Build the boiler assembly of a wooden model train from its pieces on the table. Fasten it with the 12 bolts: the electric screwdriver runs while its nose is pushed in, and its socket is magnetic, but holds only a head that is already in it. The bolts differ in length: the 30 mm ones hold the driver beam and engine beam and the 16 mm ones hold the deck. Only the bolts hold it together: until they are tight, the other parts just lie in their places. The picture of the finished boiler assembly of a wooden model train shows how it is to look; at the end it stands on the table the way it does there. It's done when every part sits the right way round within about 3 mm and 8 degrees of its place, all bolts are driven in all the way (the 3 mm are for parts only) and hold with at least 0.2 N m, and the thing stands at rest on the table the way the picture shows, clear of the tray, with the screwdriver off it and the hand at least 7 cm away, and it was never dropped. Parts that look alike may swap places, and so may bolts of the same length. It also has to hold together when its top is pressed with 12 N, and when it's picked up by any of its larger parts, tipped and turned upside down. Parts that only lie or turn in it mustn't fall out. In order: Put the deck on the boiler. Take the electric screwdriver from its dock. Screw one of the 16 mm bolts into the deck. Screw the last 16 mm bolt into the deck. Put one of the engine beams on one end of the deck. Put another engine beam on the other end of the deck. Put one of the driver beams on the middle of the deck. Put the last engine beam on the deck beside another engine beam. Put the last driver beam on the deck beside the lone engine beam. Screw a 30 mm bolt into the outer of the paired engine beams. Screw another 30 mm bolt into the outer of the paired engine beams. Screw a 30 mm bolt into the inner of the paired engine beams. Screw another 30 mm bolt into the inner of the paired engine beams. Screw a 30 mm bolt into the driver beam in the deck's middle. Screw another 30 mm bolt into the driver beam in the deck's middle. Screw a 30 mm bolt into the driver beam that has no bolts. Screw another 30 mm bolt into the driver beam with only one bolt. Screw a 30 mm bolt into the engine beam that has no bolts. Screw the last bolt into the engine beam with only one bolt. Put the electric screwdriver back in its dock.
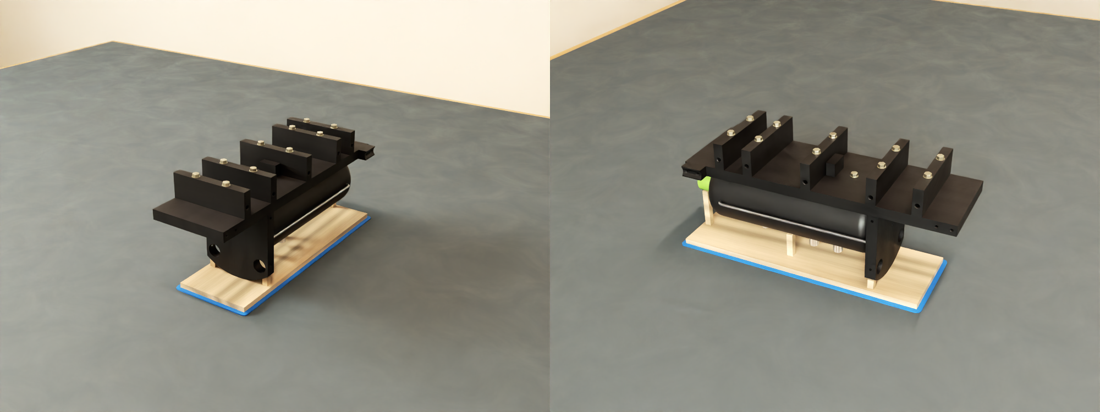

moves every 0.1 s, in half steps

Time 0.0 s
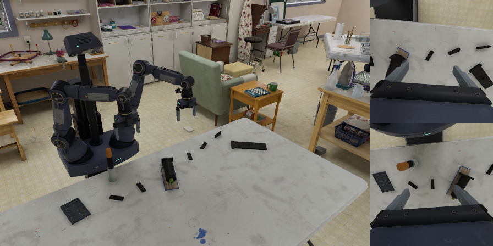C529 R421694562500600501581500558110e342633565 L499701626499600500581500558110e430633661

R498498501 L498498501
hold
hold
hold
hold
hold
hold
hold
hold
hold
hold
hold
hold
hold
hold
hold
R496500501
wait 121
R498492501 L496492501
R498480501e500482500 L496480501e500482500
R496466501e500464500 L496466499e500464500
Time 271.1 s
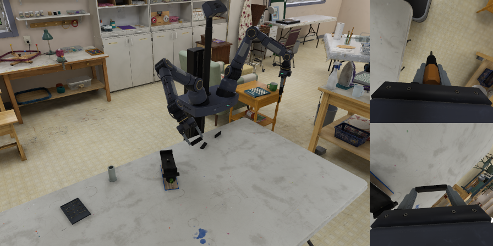C529 R514715583553574459583445509073e463636674 L684694744500600501563499578028e624603782

R491454453529560477500
R486458458527560478500
R484460465526560476500
R479466471524560476500
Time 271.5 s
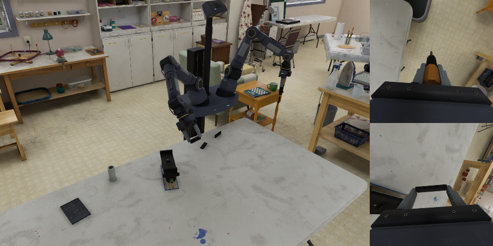C529 R511707574546575453565435461073e471630672 L684694744500600501563499578028e624603782

R475472472522558475500
R472478475521558473500
R469484478521560473500
R468488482521560471500
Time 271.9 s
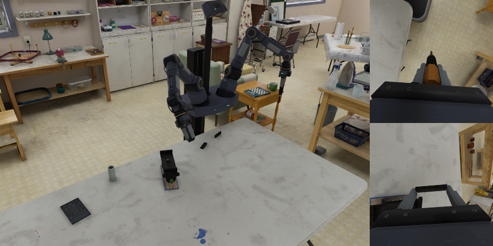C529 R505703568539575447527435429073e476627671 L684694744500600501563499578028e624603782

R465490487518560470500
R457494489516560468500
R455500494516560468500
R451508497515560467500
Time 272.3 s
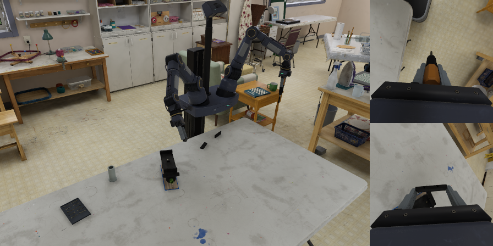C529 R495703566531574441476446420073e479625672 L684694744500600501563499578028e624603782

R452514501513558465500
R445524505513560465500
R443532510510560464500e489506499
R447544511509558464500
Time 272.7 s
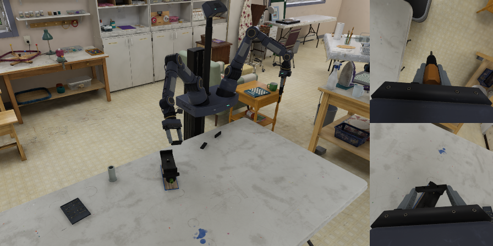C529 R483709566523573435429466438073e478626672 L684694744500600501563499577028e624603782

R449558510508558462500
R457570510506556463500
R463582510505552465500
R475582507503540474500
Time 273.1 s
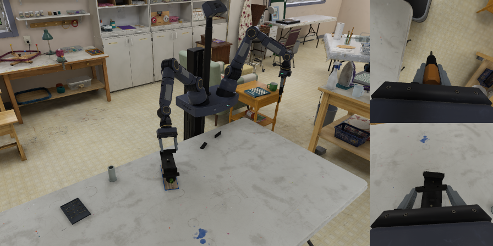C529 R475726568515571431405492471073e473632669 L684694744500600501563499578028e624603782

R485576504501528481500
R493562504501516489500
R497548503500508494500
R501530502
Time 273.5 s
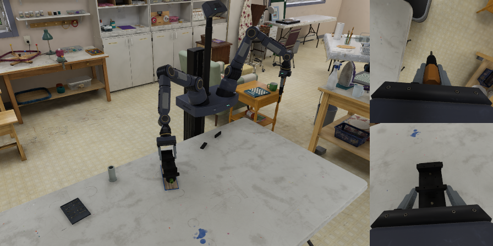C529 R473739568512571430402499482073e466642666 L684694744500600501563499578028e624603782

R501520502
R501508502
R501502502
hold
R501498502
hold
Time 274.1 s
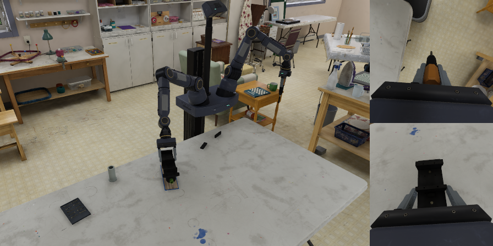C529 R473741568513571430402499482073e464645666 L684694744500600501563499578028e624603782

hold
R501498502
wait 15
R499498504
R500498506
R500498508
R498498509
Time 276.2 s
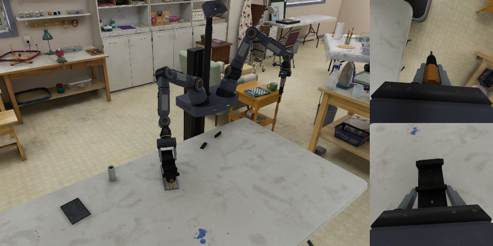C529 R473741569513571430402499482073e463645666 L684694744500600501563499578028e624603782

R498498507
hold
R501500504
hold
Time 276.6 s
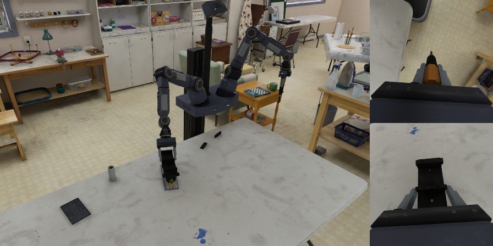C529 R473742570512571430402499482073e463645667 L684694744500600501563499578028e624603782

R501500502
R501500502
R500500500
R500500500
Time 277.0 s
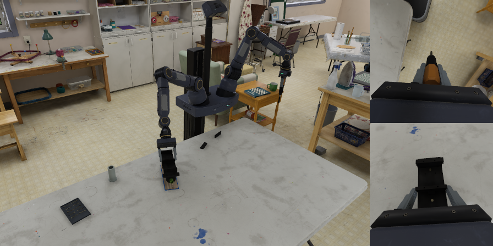C529 R473742570513571430402499481073e463646667 L684694744500600501563499578028e624603782

R501500502
R499500504
hold
R497500503
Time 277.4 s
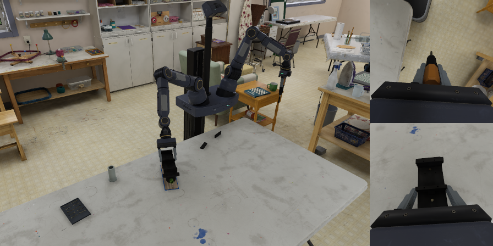C529 R473742570513570430402499482073e462646667 L684694744500600501563499578028e624603782

hold
R498500501
R500500500
hold
R501500502
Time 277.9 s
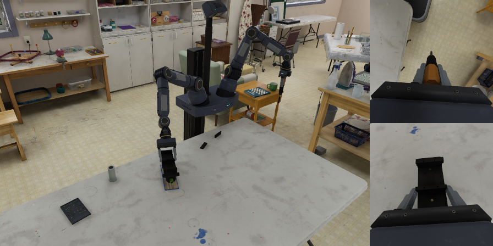C529 R473742570513570430402499481073e462646667 L684694744500600501563499578028e624603782

hold
R501502502
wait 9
R501502502501500502514
R501500502501500502513
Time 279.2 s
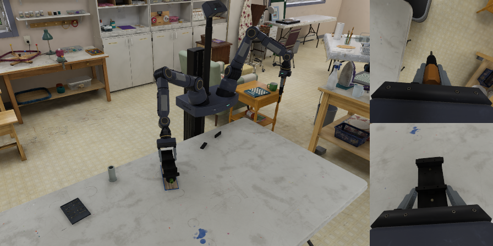C529 R473742570513570430402499482073e462646667 L684694744500600501563499578028e624603782

hold
hold
R501496502500500500500
hold
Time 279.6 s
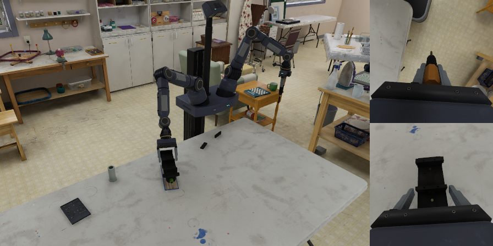C529 R473743570512571430402499482086e462646667 L684694744500600501563499578028e624603782

hold
R498492507
R498486513
R496478522
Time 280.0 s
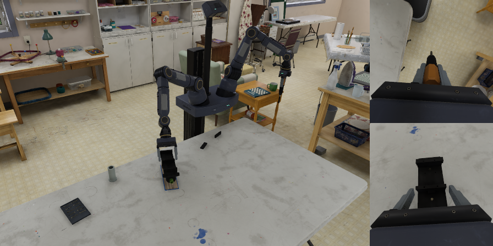C529 R473741571512571430402499481086e462645668 L684694744500600501563499578028e624603782

R495474526
R496478522
R496486516
R498490509
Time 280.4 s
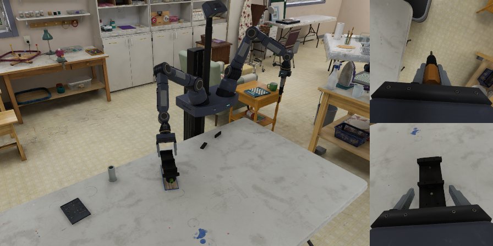C529 R472737575512571430402499482086e461641672 L684694744500600501563499578028e624603782

hold
hold
hold
hold
hold
R501498502
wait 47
R501498504501496502500
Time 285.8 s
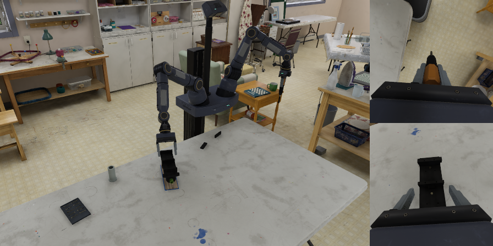C529 R472737575512571430402499482086e461640672 L684694744500600501563499578028e624603782

R503496503500490508500
R508492506501478516500
R512492511502466522500
R518492518502458529500e515486500
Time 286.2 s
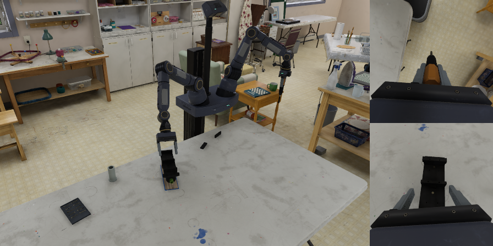C529 R474736576516573433407488466086e464638671 L684694744500600501563499578028e624603782

R523494523503450532500
R526498526501444533500
R533498528501440533500
R533502530501442531500
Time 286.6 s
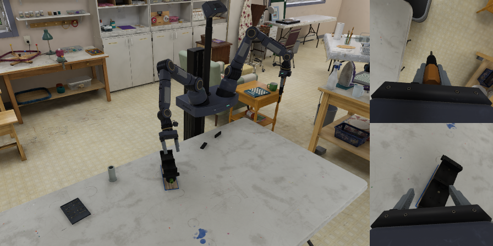C529 R479736582522578442434468432086e466635672 L684694744500600501563499578028e624604782

R535504529499442532500
R535506529497442528500
R538504533497440526500
R540506537494440524500
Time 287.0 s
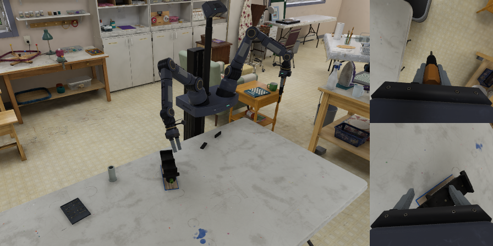C529 R488737588529583452480456412086e467633672 L684694744500600501563499578028e624604782

R542508538492438523500
R544510537494436523500
R543510534493438521500e491508498
R546510537491434519500
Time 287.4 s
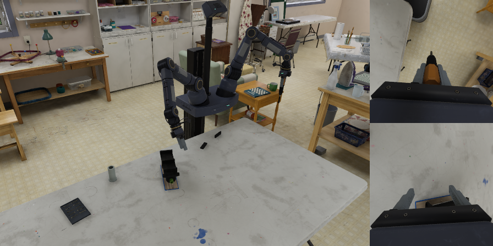C529 R497739596535586463529452417086e466634673 L684694744500600501563499578028e624603782

R542510538490434515500
R544510537489436513500
R546512537487436514500
R546510539487434512500
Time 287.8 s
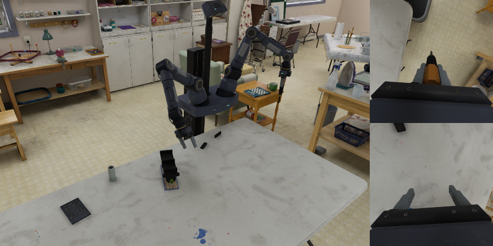C529 R507742604540588474571452448086e464636672 L684694744500600501563499578028e624603782

R543510540488434508500
R541510540485434506500
R543512540485434504500
R544512537485434504500
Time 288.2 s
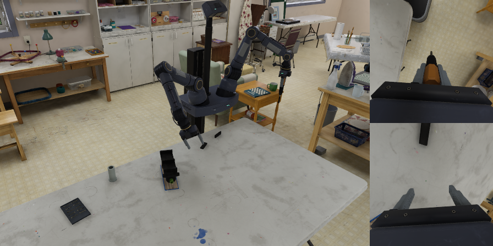C529 R516744611545588484587453489086e462640671 L684694744500600501563499578028e624603782

R541512536484434502500
R542512538481434499500e483538490
R538514537482436497500
R538514539482434495500
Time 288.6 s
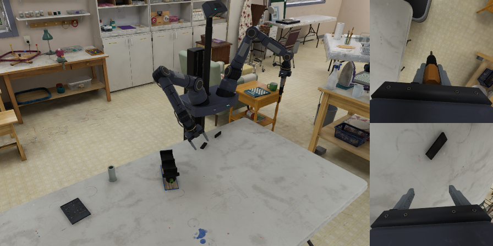C529 R526748620550587499578456544086e459648669 L684694744500600501563499578028e624603782

R540514537479436493500
R540514537479436491500
R539514535480438489500
R538514533480440487500
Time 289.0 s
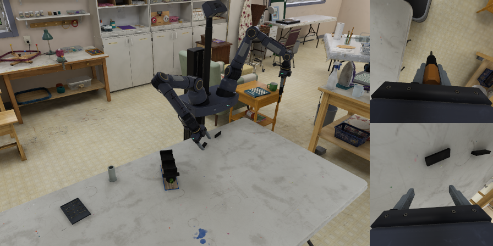C529 R535751628553584511543462582086e457657666 L684694744500600501563499578028e624603782

R536514533479440485500
R534512532479440483500e494558487
R533512530479440483500
R531516529478440481500
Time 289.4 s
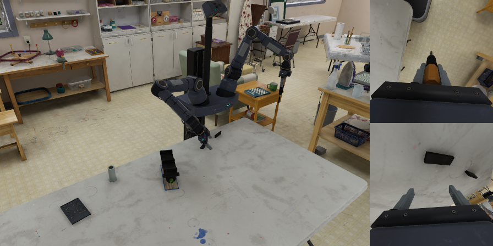C529 R542755635555580523497474597086e456669663 L684694744500600501563499578028e624603782

R528516525477442477500
R521514521479448477500
R513512517482454480500
R510510512485466485500e501540498
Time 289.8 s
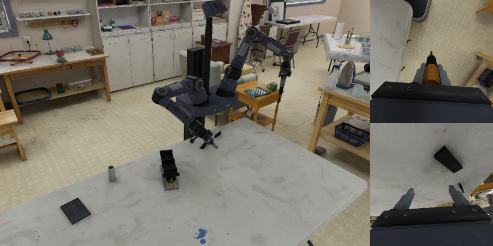C529 R547758639557575534456493590086e456681661 L684694744500600501563499578028e624603782

R507506509491478490500
R502502506495490495500
R501498502
R499498502500500500500
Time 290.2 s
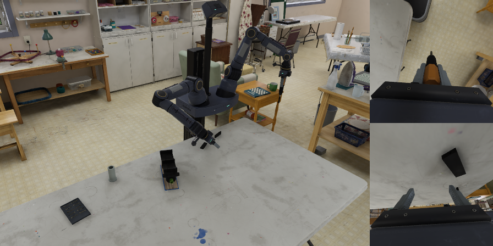C529 R548759640557574536447500585086e456684661 L684694744500600501563499577028e624604782

hold
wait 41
R500498500501500502500
R498494501502502508500
R495488504507506519500
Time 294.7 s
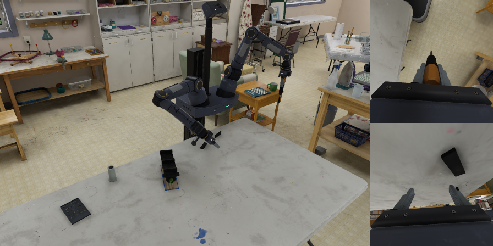C529 R548759640555575536447497585086e457683660 L684694744500600501563499578028e624604782

R489484505511510530500
R485484506512512542500
R482484509515516552500
R480486510514520556500e562436470
